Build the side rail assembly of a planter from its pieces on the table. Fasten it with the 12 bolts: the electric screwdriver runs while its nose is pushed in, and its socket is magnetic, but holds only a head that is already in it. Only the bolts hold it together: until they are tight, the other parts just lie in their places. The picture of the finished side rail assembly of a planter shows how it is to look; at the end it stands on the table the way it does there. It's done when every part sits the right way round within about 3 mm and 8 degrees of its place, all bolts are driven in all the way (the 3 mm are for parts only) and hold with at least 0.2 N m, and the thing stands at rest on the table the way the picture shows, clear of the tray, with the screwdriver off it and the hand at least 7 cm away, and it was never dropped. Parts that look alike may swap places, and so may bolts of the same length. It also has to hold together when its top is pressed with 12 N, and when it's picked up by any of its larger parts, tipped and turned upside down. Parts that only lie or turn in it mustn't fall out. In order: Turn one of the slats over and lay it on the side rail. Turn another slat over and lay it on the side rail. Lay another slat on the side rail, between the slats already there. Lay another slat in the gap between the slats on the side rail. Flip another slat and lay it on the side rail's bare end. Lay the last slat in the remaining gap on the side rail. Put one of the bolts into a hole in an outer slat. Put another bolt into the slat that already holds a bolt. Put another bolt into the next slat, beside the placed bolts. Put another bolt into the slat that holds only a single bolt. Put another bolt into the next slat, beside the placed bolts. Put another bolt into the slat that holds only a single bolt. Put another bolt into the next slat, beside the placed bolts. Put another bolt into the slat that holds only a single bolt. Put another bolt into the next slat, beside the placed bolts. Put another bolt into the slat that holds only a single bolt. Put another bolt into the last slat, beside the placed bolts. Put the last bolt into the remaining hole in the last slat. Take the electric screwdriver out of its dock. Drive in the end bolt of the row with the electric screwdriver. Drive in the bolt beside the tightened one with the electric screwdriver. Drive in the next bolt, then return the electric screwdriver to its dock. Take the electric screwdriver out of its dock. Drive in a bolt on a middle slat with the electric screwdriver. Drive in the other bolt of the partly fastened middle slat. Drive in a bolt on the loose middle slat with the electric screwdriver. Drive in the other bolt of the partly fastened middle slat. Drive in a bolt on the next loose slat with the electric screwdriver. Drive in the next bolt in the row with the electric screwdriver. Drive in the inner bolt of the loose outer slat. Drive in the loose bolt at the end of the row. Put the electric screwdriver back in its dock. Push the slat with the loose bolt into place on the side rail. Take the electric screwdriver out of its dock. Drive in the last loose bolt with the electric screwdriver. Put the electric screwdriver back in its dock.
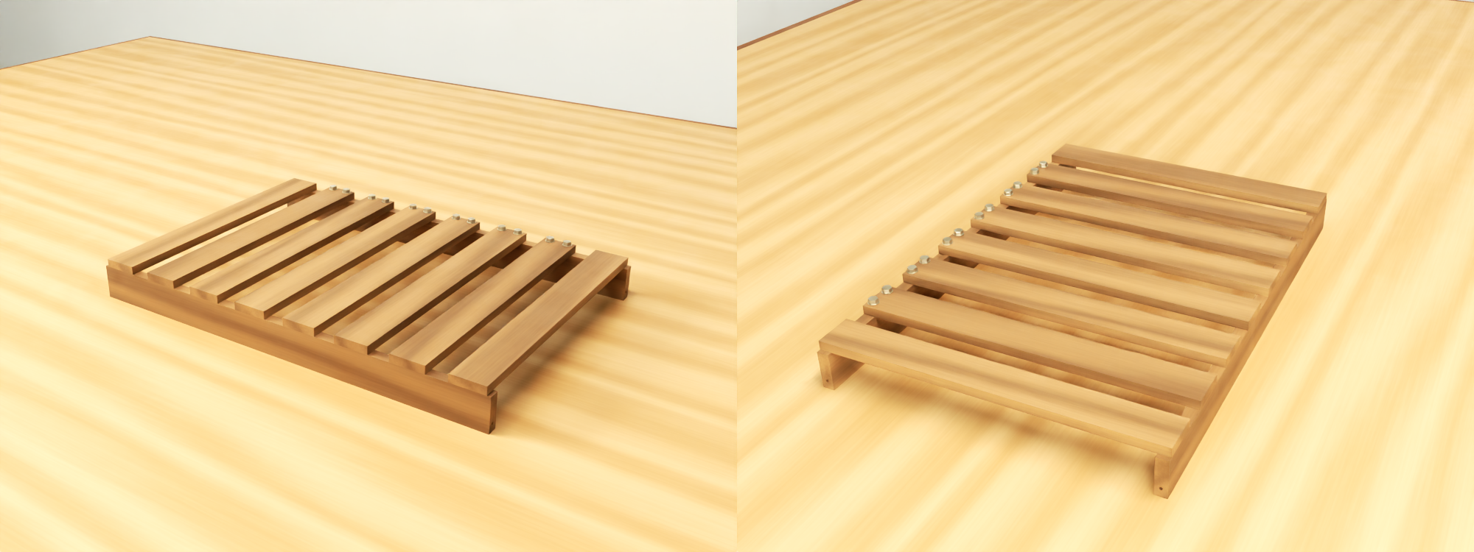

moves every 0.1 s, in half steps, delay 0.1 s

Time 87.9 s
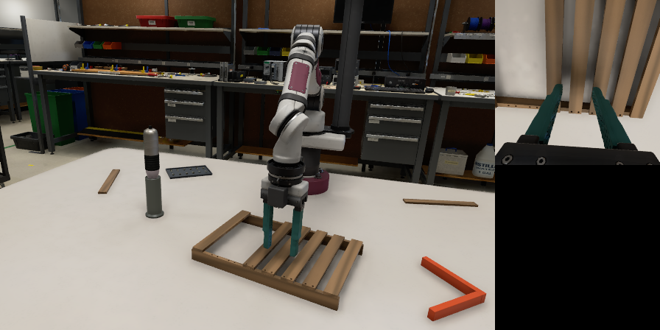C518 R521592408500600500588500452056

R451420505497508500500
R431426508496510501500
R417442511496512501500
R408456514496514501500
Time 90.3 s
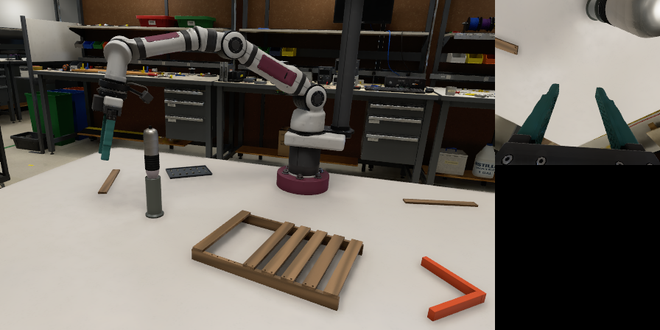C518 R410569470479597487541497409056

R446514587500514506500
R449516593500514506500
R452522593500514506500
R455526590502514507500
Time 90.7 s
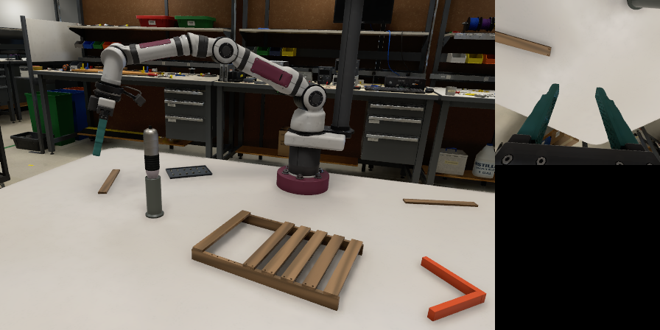C518 R400572488475596489532497405056

R458528590502514507500
R462532588500514506500
R465538588500512506500
R467544585502512507500
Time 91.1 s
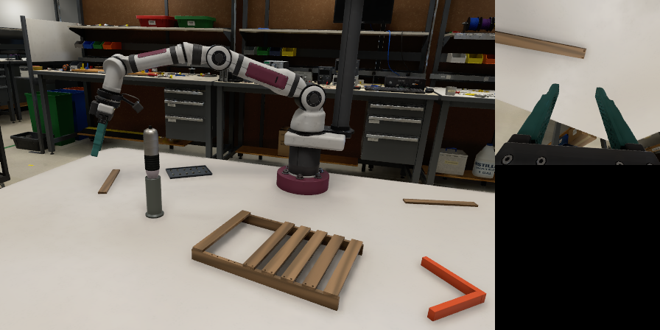C518 R392579508471595491523498403056

R470554580503512506500
R476564568501510504500
R484568551501508504500
R489568531
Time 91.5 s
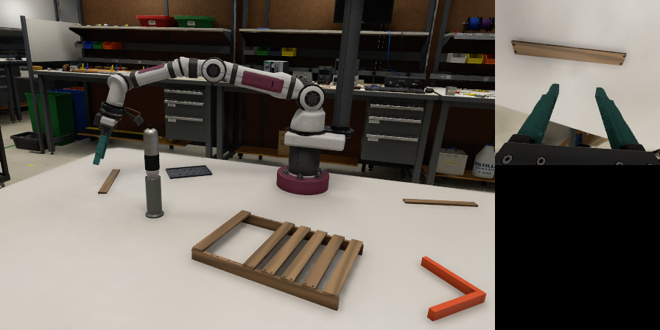C518 R386595524467594494515499401056

R495562511
R497548500
R499532499
R500520500
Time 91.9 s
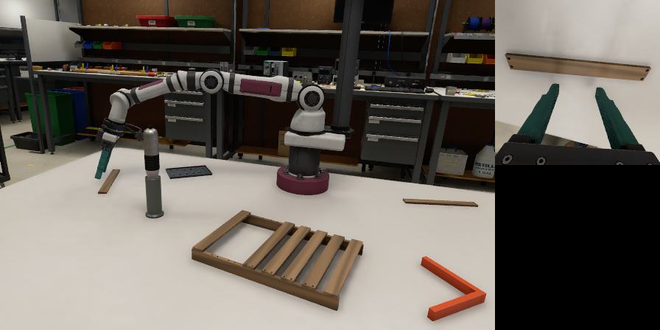C518 R386604525467594495515500401056

hold
hold
hold
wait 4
R501502499
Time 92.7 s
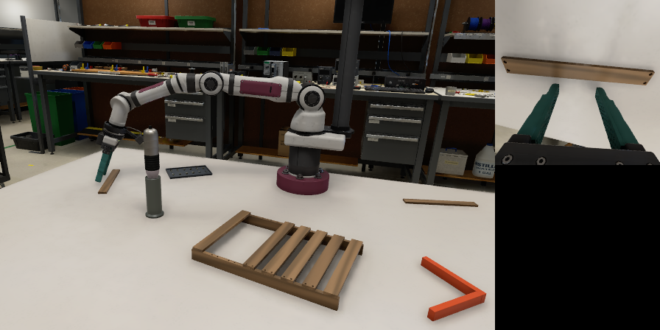C518 R386604525467594495515500401056

R503506500
R503508500
R501508501
R503508503
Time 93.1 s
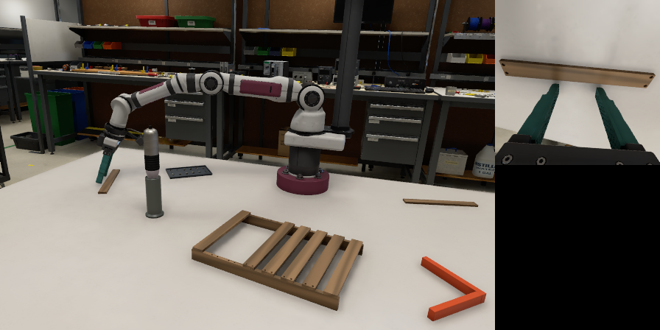C518 R386606525467594495515500401056

R507504504
R514502503
R521500504
R528500505
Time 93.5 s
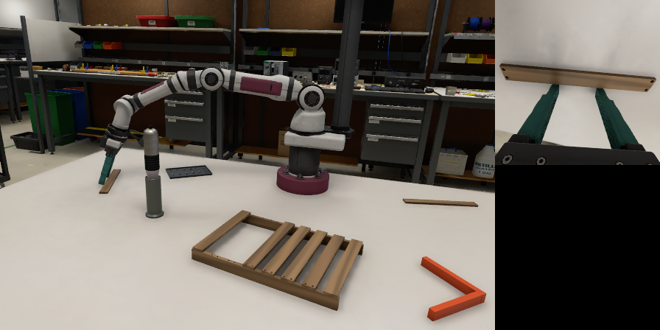C518 R389607525466594495515500401056

R535500507
R541498506
R545498508
R545500508
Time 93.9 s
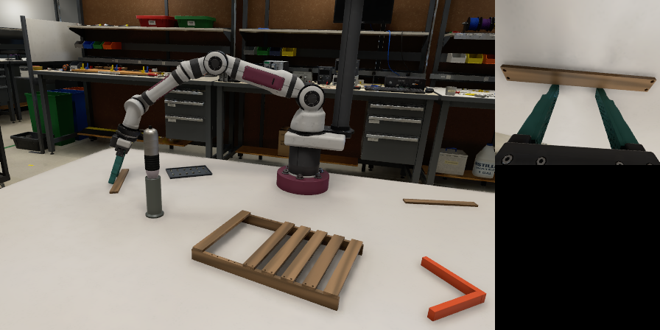C518 R398606527466594495515500401056

R543500508
R541500506
R535500504
R527500504
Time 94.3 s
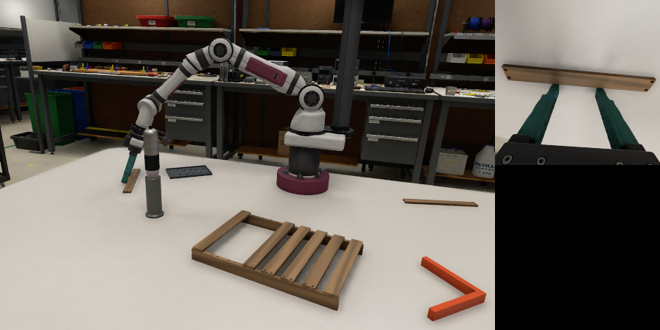C518 R407606528466594495515500401056

R520502503
R511502500
hold
hold
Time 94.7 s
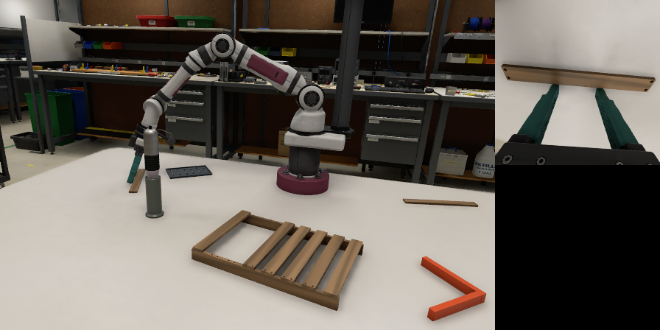C518 R409606528467594495515500401056

hold
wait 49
R496498499
R494490497500502500500
R497476500
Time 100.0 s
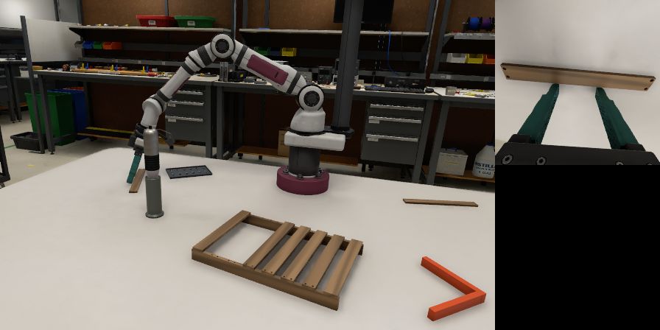C518 R409605528467594495514500401056

R500468506497510497497
R500466514493524493496
R500472523490538490509
R502480527488550486497
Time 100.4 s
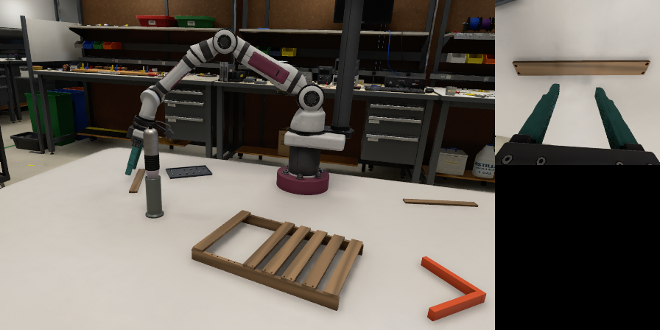C518 R409599531470595496497495400053

R503488531488556486500
R505494535488558486500
R505500535488558486497
R505502535491558486500
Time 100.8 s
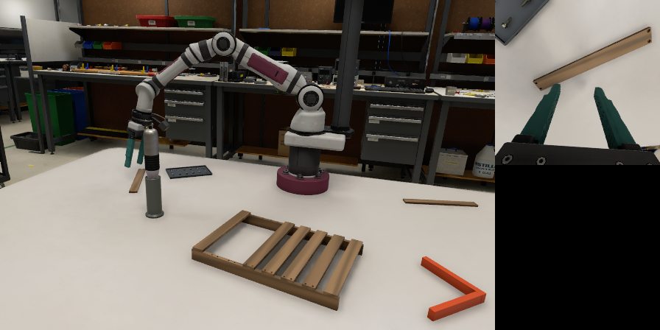C518 R410597539480598498454489412049

R505502535491558486497
R503502537493558487500
R502506535494558486497
R503510534496558487500
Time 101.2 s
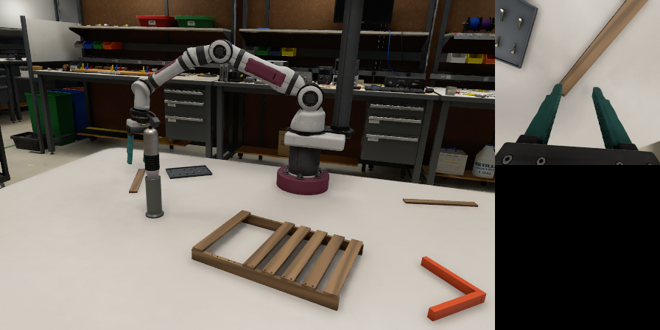C518 R411598546490599499419491442043

R503514534497554489497
R502516530498548490500
R499522524500540492497
R499526518500530494500
